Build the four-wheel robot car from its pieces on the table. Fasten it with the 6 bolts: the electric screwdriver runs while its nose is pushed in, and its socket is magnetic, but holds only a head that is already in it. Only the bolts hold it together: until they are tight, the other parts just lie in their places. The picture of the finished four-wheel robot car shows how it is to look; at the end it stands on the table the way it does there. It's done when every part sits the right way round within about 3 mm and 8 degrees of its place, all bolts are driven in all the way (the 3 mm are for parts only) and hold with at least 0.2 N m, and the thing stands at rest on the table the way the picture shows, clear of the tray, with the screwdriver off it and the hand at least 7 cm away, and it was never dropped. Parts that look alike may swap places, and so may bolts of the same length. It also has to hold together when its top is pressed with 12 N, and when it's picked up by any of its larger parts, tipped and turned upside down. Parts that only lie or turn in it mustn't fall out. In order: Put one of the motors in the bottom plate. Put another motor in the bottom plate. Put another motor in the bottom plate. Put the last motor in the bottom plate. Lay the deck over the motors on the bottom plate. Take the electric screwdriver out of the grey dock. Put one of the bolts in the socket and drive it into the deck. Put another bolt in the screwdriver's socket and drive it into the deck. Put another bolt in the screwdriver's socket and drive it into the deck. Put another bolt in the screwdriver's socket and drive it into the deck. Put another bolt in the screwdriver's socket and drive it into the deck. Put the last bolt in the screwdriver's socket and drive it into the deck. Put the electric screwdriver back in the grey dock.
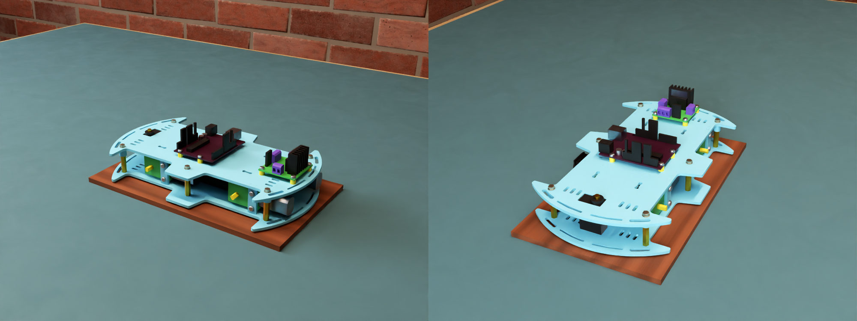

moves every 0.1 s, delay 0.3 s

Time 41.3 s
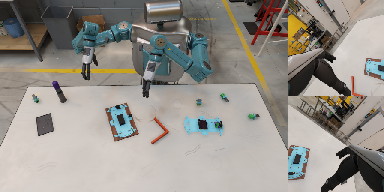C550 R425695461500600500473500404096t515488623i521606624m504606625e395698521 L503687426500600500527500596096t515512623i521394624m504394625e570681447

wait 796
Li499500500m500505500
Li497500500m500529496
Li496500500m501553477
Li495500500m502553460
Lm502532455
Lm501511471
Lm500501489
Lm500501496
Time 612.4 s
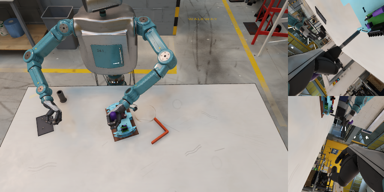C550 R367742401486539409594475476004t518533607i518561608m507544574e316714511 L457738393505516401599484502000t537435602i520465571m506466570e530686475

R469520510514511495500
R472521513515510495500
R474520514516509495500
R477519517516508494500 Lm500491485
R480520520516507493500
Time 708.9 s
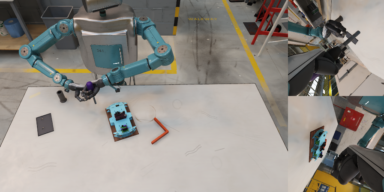C550 R409744446539532414592488537000t518541605i519554607m507545563e311708516 L416714428455516412587485452000t536436602i520465571m505466570e525675472

R522510495491491503500
R519504488494495502500
R514500484498498501500
R508498489
R502499496
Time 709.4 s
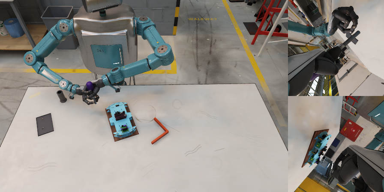C550 R420749445551520416586498551000t518541605i519554607m507545563e318715509 L416714428455516412587485452000t536436602i520465571m505466570e525675472

hold
hold
hold
hold
Li502489484
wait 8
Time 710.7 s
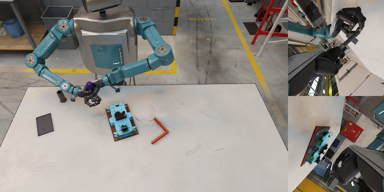C550 R424749441552519417585499553000t518541605i519554607m507545563e321716504 L416714428455516412587485452000t536436602i520465571m505466570e525675472

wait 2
R501501500500502500500 L501499499501498500500
R502502499501506501500 L502500499501494500500
R502501500502508501500 L502500499500492500500
R501501500503508500500 L502500499500492499500
R500501501502506500500 L502500499501494499500
R500501500501504500500 L502500500501496500500
L501500501
R501500500500501500500 L500499501500499500500
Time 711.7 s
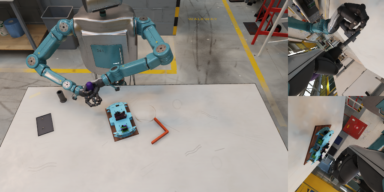C550 R424750440544522413590499544000t518541605i519554607m507545563e322718506 L417714428463516408591485461000t536436602i520465571m505466570e523673471

hold
hold
L500500500
hold
hold
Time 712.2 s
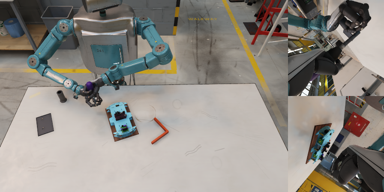C550 R424750440540522411591499541000t518541605i519554607m507545563e322720507 L418714427467516407592485465000t536436602i520465571m505466570e522672471

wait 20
R500499500501500501500
R500497500501501502500
R500495500501501503500
R500494500501501503500
R500495500 Li502488484
R499497500500501501500
R500498500
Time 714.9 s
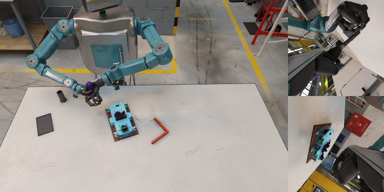C550 R424748440538525411592501540000t518541605i519554607m507545563e322717505 L418714427467516407592485465000t536436602i520465571m505466570e522672471

R500498500
R500499500500498500500
R499499500500495500500
R499499499500494500500
R500500499
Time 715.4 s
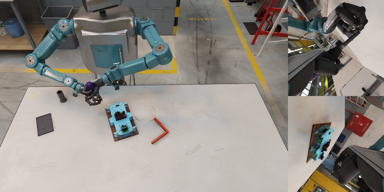C550 R424747440537525411592502539000t518541605i519554607m507545563e321715503 L418714427467516407592485465000t536436602i520465571m505466570e522672471

R501500500500501500500
R502499502500505500500
R501499502500508500500
R499500502500510500500i501496498
R499500501 Lm501491486
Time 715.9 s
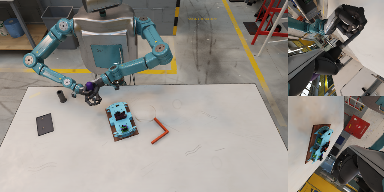C550 R424747440541525412590502543000t518541605i519554607m507545563e321713502 L418714427467516407592485465000t536436602i520465571m505466570e522672471

R499500499t501505497i501495498
R500500499500496500500
R501500500500491500500
R500499500
R499499500500499500500
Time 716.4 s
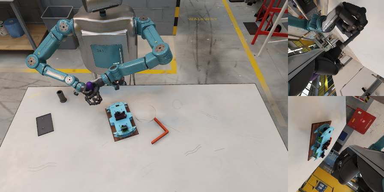C550 R424747440532525409594502534000t518541605i519554607m507545563e322718505 L418714427467516407592485465000t536436602i520465571m506466570e522672471

R500499501500502500500
hold
R500500500
R500502500 Lm500491487
R500503500
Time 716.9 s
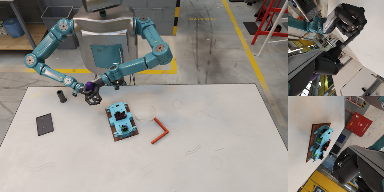C550 R424746440537525411592502539000t518541606i519554607m507545563e321715503 L418714427467516407592485465000t536436602i520465571m506466570e522672471

hold
hold
R500501500
hold
hold
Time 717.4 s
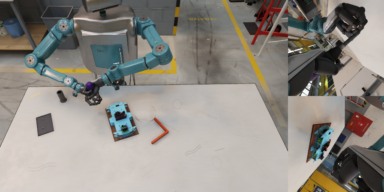C550 R424747440537525411592502539000t518541606i519554608m507545563e321715503 L418715427467516407592485465000t536436602i520465571m506466570e522673471

hold
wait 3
R500502500
R500503500
R500503500t501505498 Lm499490487
R500503500t501504498
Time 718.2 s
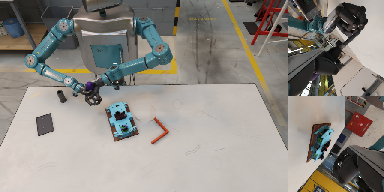C550 R424747440537525411592502539000t518541606i519554608m507545563e321715503 L418714427467516407592485465000t536436602i520465571m506466570e522673471

R500504500
R500499500t501504498
Lm500491487
hold
Lm501491487
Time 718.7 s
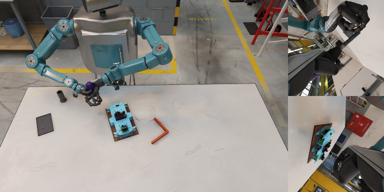C550 R424749440537525411592502539000t518542605i519553607m507545563e322717504 L418714427467516407592485465000t536436602i519465571m505466570e522672471

hold
hold
hold
hold
hold
